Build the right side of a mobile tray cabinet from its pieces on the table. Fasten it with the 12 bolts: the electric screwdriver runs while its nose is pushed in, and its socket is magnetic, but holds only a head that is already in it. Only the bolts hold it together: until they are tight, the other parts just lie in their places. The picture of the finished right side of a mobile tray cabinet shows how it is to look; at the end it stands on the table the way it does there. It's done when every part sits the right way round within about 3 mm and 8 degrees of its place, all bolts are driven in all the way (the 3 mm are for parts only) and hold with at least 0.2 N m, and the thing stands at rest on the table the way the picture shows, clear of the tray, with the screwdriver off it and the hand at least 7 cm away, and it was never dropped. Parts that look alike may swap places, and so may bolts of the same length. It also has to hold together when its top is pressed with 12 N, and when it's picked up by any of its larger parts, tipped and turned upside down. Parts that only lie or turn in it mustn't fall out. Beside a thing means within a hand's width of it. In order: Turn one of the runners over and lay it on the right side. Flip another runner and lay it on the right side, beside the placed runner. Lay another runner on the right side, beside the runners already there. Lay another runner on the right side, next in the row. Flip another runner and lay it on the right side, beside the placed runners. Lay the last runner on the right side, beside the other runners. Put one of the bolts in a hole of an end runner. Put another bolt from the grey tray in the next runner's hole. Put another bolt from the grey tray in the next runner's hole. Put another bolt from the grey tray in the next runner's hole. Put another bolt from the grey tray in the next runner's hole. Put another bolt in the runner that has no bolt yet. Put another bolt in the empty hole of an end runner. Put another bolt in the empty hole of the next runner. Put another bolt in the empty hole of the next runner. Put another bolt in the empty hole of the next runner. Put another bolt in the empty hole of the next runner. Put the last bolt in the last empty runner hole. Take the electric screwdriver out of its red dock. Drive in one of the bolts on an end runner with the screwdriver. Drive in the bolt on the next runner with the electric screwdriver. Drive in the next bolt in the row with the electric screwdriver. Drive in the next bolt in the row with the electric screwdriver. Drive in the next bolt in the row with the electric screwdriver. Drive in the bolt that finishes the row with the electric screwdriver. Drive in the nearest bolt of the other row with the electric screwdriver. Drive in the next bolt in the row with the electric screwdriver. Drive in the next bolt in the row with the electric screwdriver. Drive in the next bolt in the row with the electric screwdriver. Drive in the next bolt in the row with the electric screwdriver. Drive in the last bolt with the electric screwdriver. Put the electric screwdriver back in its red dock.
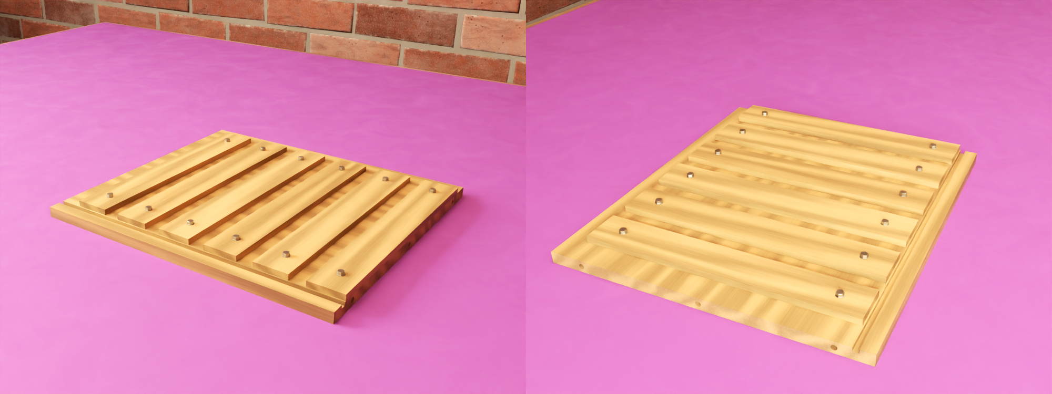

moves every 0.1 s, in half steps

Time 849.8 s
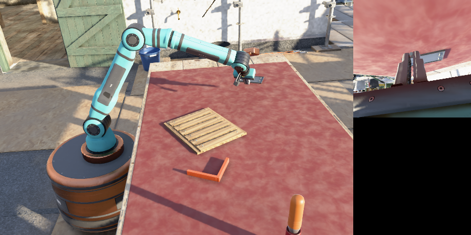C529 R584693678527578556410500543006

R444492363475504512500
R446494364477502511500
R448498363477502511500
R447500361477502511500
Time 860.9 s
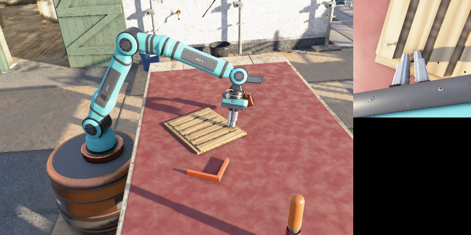C529 R546701577479591463413500550010

hold
hold
hold
R499488503
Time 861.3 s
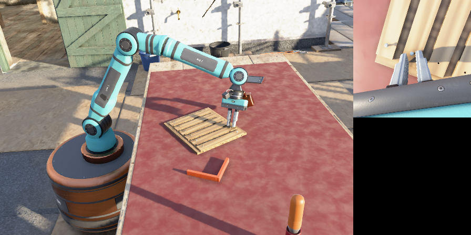C529 R546701577479591463413500550015

R503476505
R504464509
R505456511
R503462510
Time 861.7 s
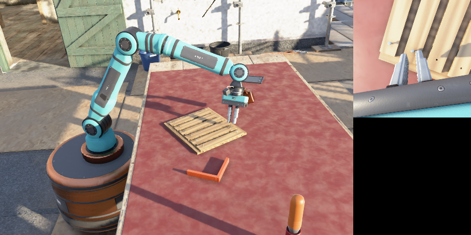C529 R546697578479591463413500549015

R499470507
hold
hold
hold
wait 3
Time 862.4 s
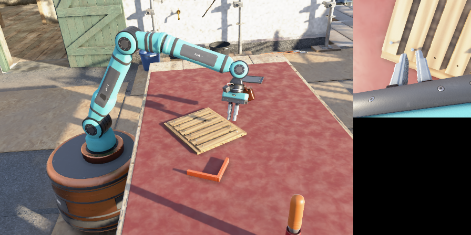C529 R546694578479591463413500550015

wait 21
R502496508
R509494522501500497500
R523492547503500496500
R539492579506498495500
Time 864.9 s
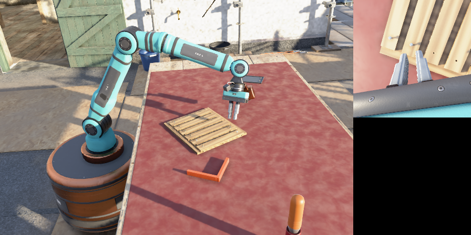C529 R548694582480591464413501550015

R552492606509498496500
R560494626511498495500
R563492636511500495500
R566492644512500492500
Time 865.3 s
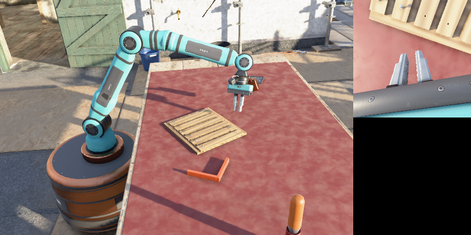C529 R558693601483593469413500549015

R570492646512498492500
R573494649512498492500
R571496648513498494500
R569498644513500494500
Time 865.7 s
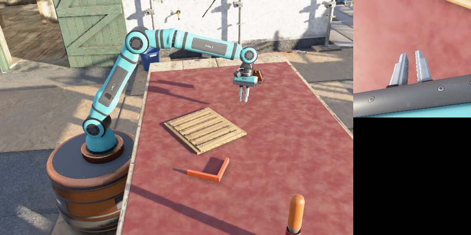C529 R569693623486596474412501548015

R564498643513500494500
R564498640512500492500
R564498640512498492500
R568498643512498492500
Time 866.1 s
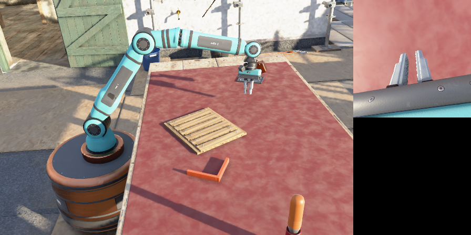C529 R579693645490597480412501548015

R566496644513498494500
R564498644513500494500
R561498642513500494500
R559500643513500494500
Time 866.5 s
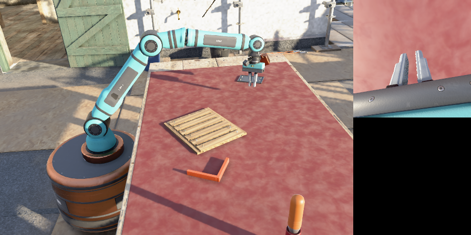C529 R588693665493599485412501548015

R561500642512498492500
R565504642512498492500
R568504638512498492500
R567508632513500494500
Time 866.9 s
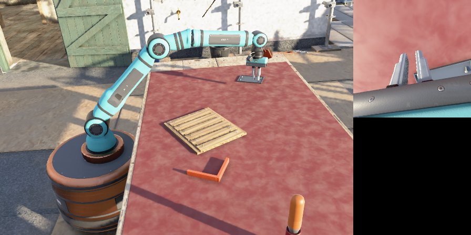C529 R599694689497600492412501547015

R563512627511498495500
R557518621511500495500
R549522605509498496500
R534522574507500496500
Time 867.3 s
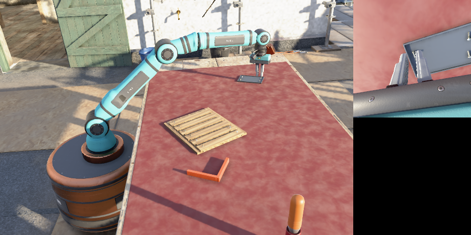C529 R608697708499600497412501547015

R522518545
R510510520504500498500
R504506507
hold
